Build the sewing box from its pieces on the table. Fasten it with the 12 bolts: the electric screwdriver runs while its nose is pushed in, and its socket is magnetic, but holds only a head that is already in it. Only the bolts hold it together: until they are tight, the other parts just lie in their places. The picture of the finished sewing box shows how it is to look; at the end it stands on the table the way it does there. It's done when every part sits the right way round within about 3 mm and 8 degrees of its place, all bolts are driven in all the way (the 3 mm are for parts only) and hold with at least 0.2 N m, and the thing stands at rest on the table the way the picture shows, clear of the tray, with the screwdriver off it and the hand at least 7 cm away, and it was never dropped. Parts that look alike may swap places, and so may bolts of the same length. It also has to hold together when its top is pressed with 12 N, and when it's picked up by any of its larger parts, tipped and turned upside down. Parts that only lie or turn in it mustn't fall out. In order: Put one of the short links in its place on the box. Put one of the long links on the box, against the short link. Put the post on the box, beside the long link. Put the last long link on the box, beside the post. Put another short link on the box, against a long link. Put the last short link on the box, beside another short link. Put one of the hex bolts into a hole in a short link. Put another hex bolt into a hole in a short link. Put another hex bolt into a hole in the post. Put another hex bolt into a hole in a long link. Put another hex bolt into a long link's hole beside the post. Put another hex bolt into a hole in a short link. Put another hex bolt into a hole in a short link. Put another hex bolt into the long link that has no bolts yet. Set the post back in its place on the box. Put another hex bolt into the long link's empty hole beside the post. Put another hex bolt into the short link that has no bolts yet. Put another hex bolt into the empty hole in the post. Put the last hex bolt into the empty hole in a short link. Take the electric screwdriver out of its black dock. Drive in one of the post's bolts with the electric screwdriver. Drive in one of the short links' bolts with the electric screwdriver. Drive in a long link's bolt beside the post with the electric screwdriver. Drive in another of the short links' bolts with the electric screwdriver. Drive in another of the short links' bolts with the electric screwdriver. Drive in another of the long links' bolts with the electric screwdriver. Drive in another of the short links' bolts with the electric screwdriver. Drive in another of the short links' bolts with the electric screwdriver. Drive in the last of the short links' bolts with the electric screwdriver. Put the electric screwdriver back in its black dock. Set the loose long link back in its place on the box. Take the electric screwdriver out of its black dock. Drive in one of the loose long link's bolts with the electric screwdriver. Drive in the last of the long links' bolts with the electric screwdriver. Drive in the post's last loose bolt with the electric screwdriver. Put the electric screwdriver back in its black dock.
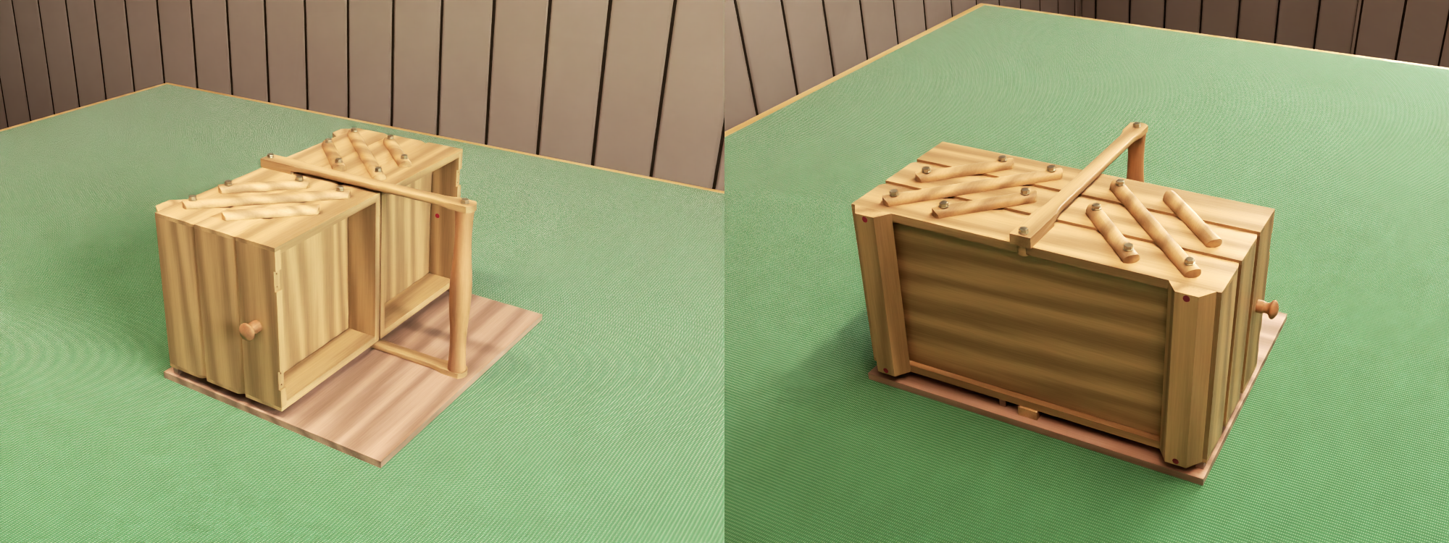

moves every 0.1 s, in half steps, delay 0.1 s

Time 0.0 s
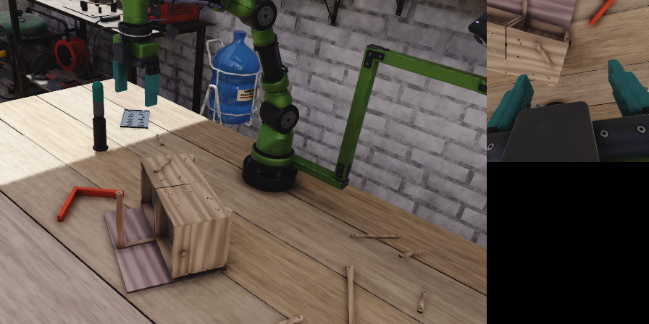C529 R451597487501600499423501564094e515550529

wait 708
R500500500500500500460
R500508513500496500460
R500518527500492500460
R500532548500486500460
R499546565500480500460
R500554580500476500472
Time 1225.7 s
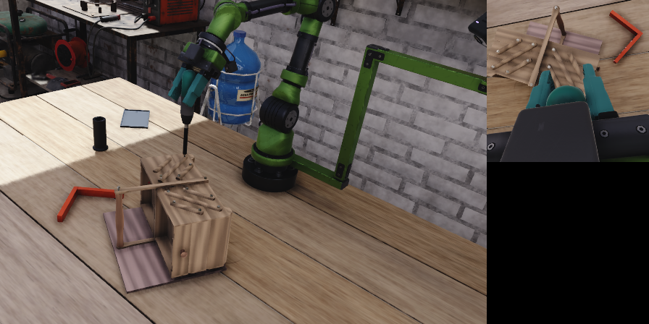C529 R475597489461579452422500563037e557548566

hold
hold
hold
hold
hold
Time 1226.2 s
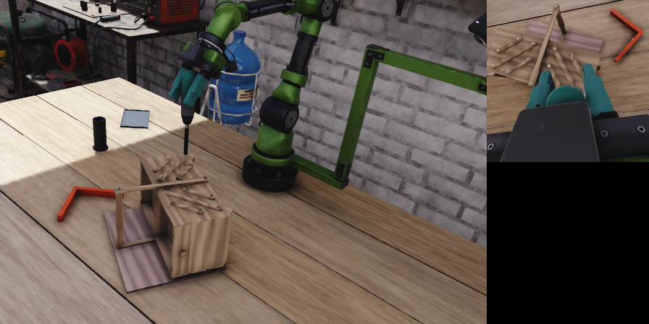C529 R475597489462579452422501563037e557548566

R500504500
hold
hold
hold
hold
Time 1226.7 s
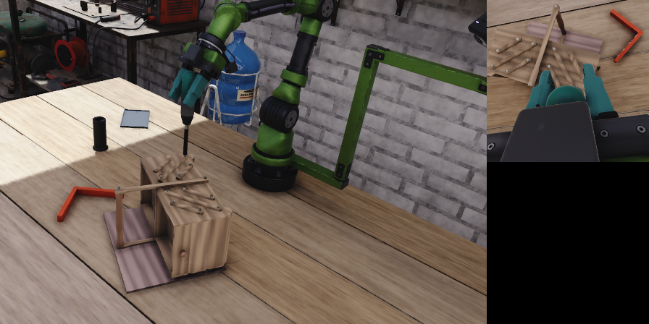C529 R475598489462579452422501563037e557548566

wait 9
R500506500
R500508500
R500508500
R500508500
R500510500
hold
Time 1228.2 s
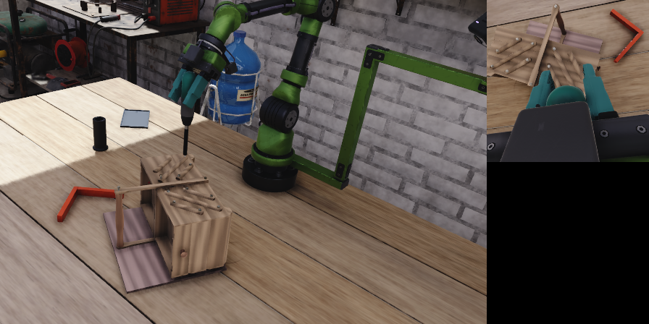C529 R475598489462579452422501563037e557548566

R500510500
hold
hold
hold
hold
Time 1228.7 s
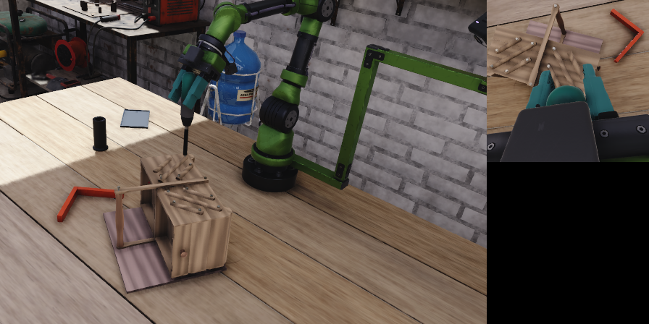C529 R475599489462579451422501563037e557548566

hold
R500510500
hold
hold
hold
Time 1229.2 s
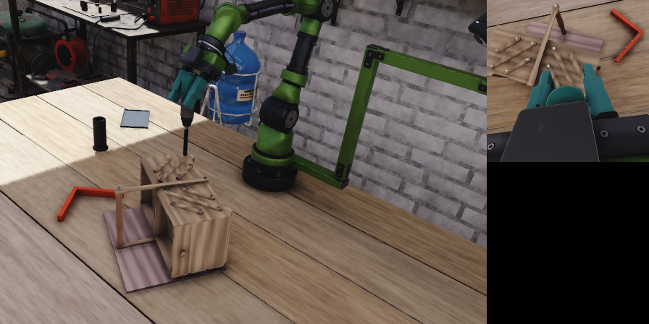C529 R475599489462579451422501563037e557548566

R499508498
hold
hold
R500508500
hold
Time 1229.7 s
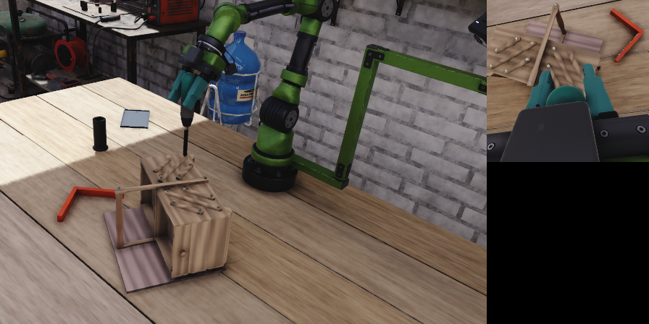C529 R475599489462579452422501563037e557548566

hold
hold
hold
R499508498
hold
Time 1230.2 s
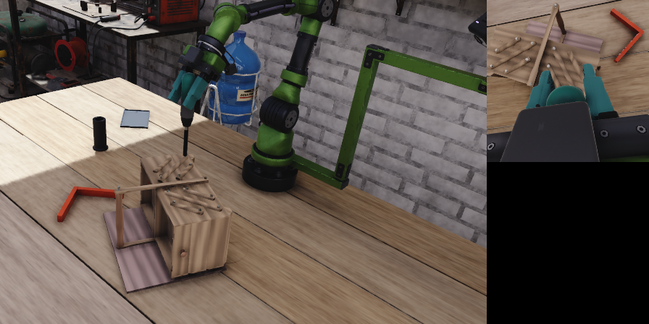C529 R475599489462579452422501563037e557548566

R500508500
hold
hold
R502510499
hold
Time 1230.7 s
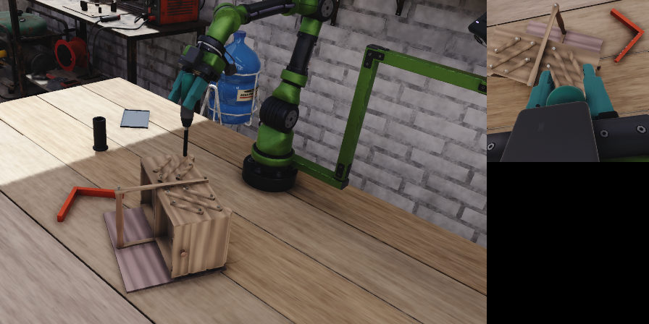C529 R475599489462579452422501563037e557548566

hold
hold
hold
hold
hold
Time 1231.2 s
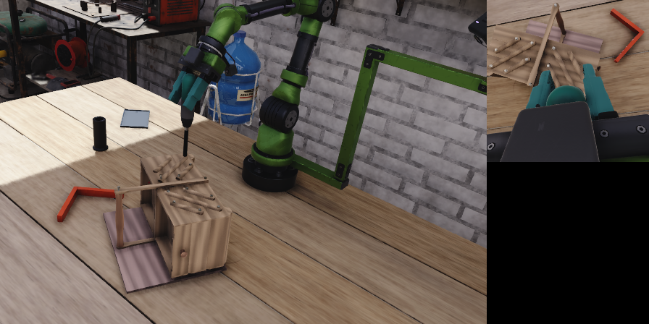C529 R475599489462579452422501563037e557548566

R498508501
hold
R500508500
hold
hold
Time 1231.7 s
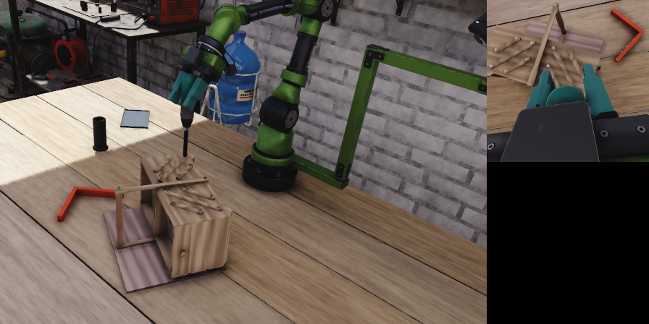C529 R475599489462579451422501563037e557548566

R500508500
hold
R500510500
hold
hold
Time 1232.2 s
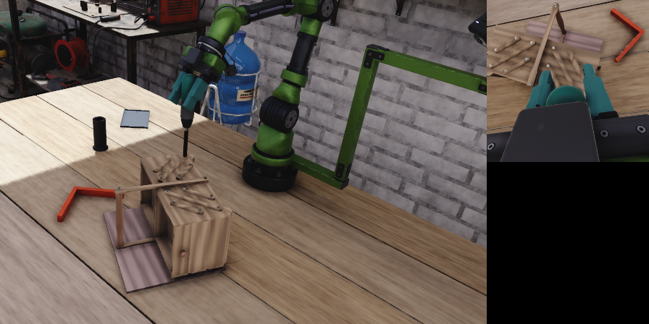C529 R475600489462579451422501563037e557548566

hold
hold
hold
hold
R499508498
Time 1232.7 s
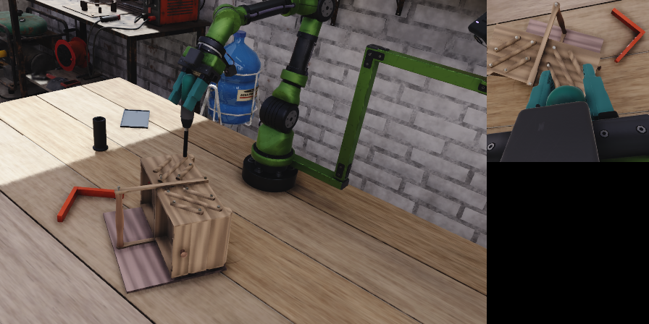C529 R475600489462579451422501562037e557548566

hold
hold
hold
hold
hold
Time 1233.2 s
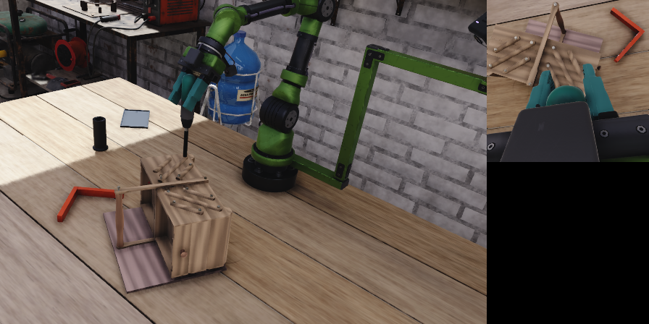C529 R475600489462579452422501563037e557548566

hold
hold
hold
hold
hold
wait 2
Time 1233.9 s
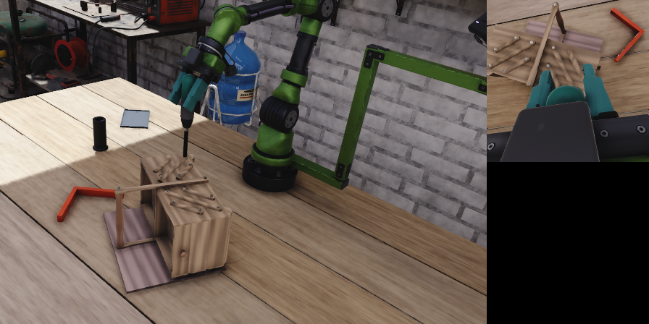C529 R475600489462579452422501563037e557548566

hold
hold
hold
hold
hold
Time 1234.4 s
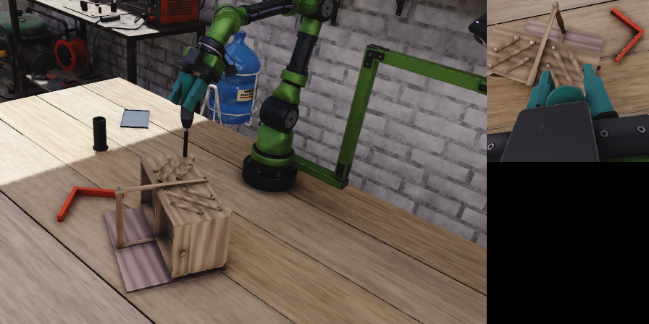C529 R475600489462579452422501563037e557548566

hold
hold
hold
hold
hold
hold
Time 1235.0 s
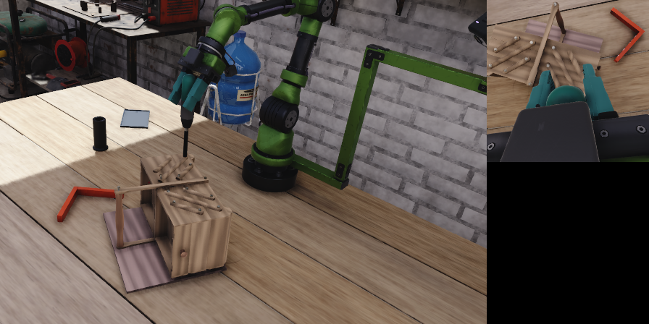C529 R475600489462579452422501563037e557548566

hold
hold
hold
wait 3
R500508500
hold
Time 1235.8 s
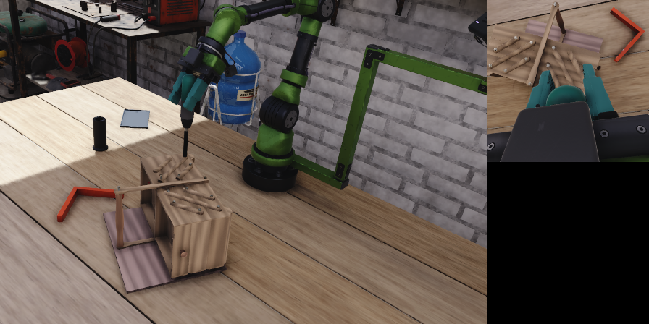C529 R475600489462579452422501563037e557548566

hold
hold
hold
hold
hold
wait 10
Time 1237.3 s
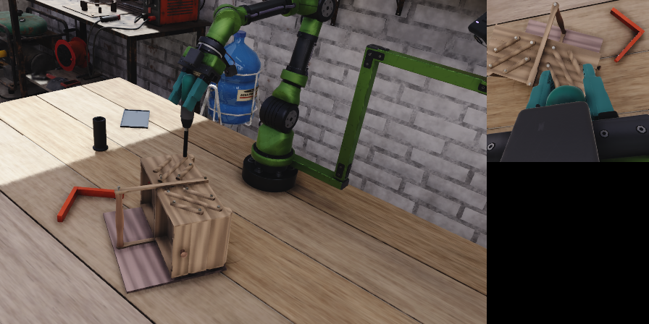C529 R475600489462579452422501563037e557548566

hold
hold
hold
hold
hold
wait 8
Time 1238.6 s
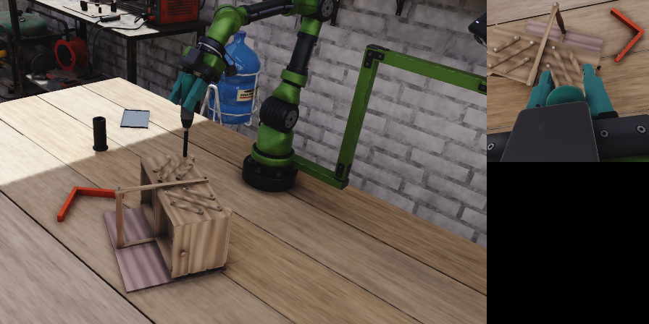C529 R475600489462579452422501563037e557548566

hold
hold
hold
hold
hold
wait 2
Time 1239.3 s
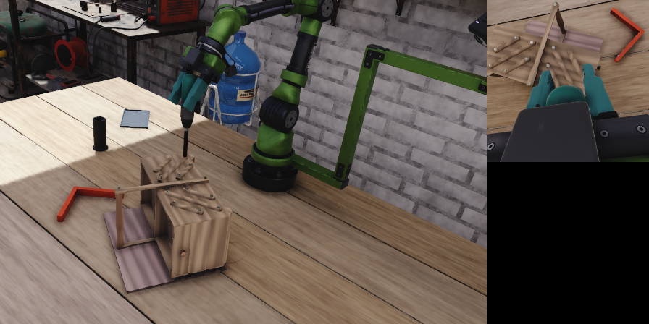C529 R475600489462579452422501563037e557548566

hold
hold
hold
hold
hold
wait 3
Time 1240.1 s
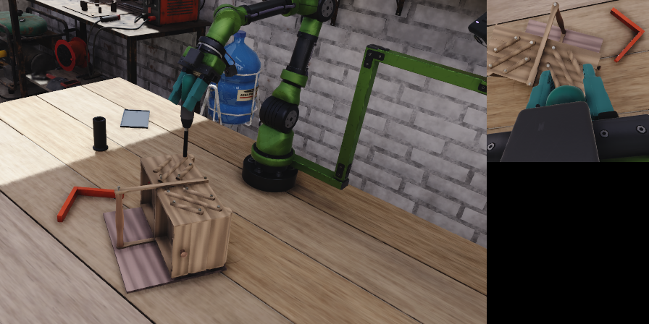C529 R475600489462579452422501563037e557548566

hold
R499506498
R501496497
R501490497
R500490500
R500488500
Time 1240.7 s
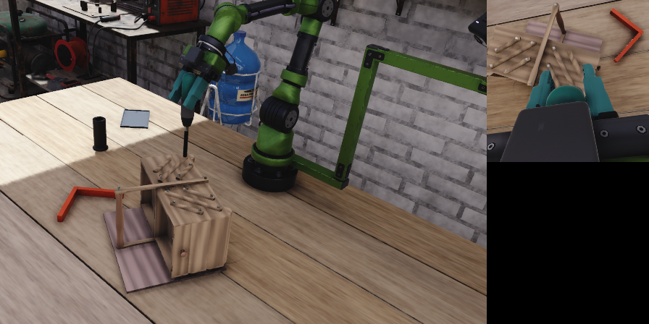C529 R475599489462579452422500563037e557548566

R500482500
R499482496
R493478485
R486478469
R477486446
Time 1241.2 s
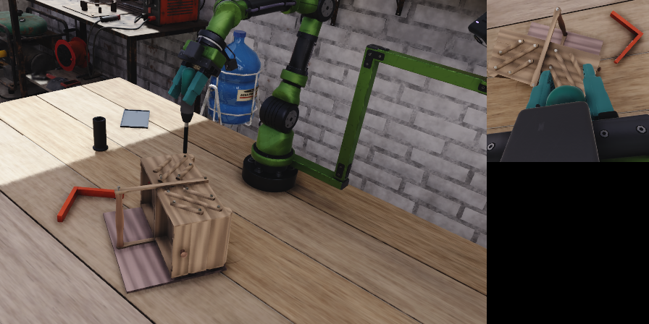C529 R475595488462579452422501563037e556548565

R471496427
R467498420
R470498423
R473498433
R480500448
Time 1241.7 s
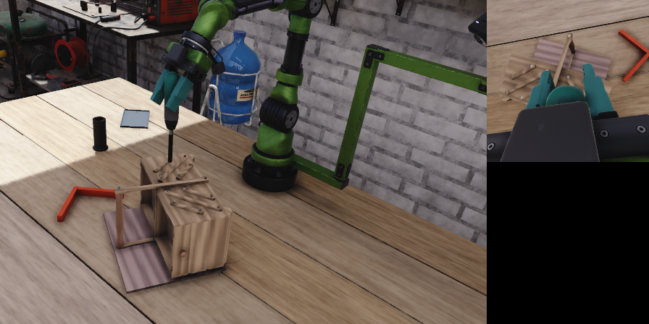C529 R467594470462579452422501563037e545544551

R486506469
R493510485
hold
hold
hold
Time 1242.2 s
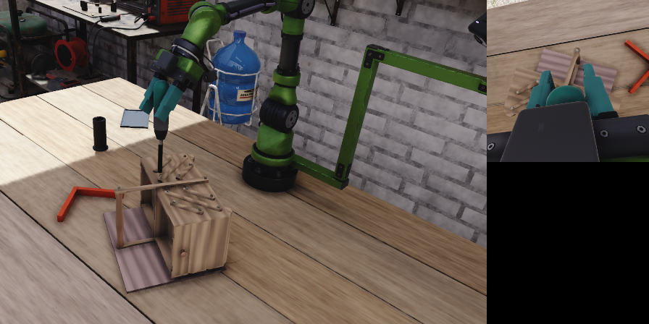C529 R464595462462579452422501563037e540544545

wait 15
R502500499
R501502497
R501504497
R502504499
hold
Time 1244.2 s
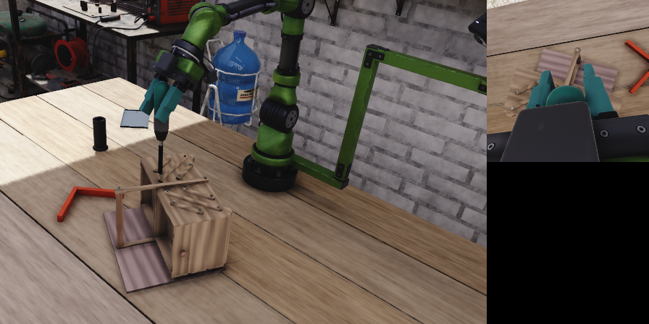C529 R464596462462579452422501563037e539544545

hold
R500500500
R500502500
hold
R504500499
R506500498
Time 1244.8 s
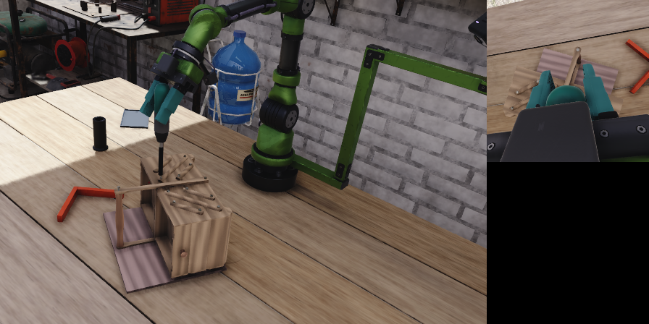C529 R464597462462579452422501563037e540544545

R505500496
R503500497
R502500499
hold
R501502502
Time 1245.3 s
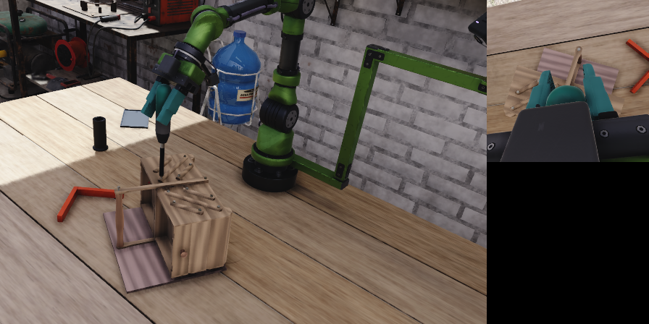C529 R465597461462579452422500563037e540544545

R499502503
R500504500
R500502500
R502504499
R500506500
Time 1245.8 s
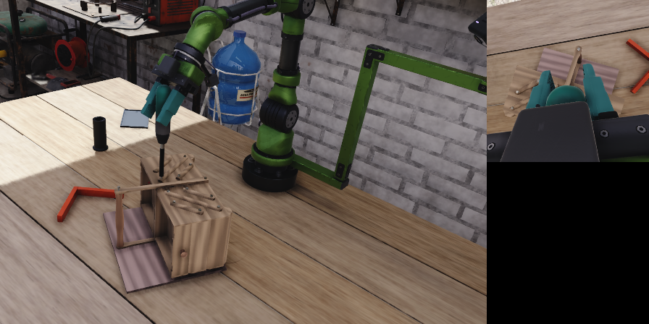C529 R465597461462579452422501563037e540544545

hold
R500506500
R500508500
hold
R500508500
R500510500
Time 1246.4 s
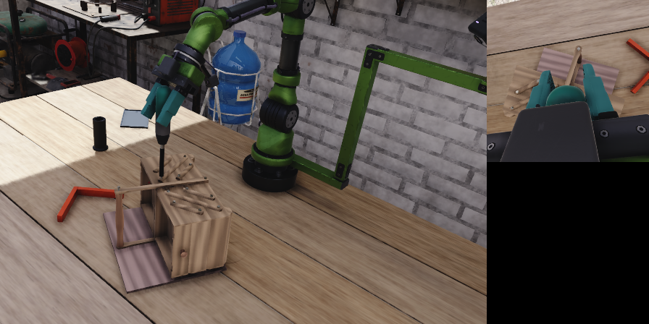C529 R465598461462579452422501563037e540544545

hold
R500510500
hold
hold
hold
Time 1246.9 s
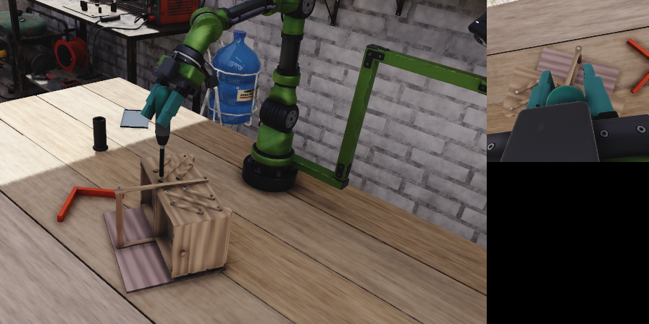C529 R465598461462579452422501563037e540544545

hold
hold
hold
hold
hold
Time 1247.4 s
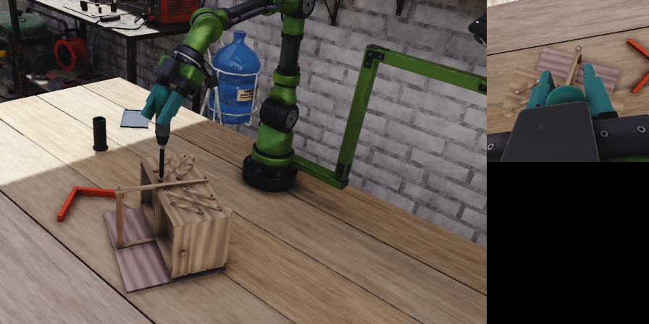C529 R465598461462579452422501563037e540544545

R499510498
R499512498
hold
hold
R500510500
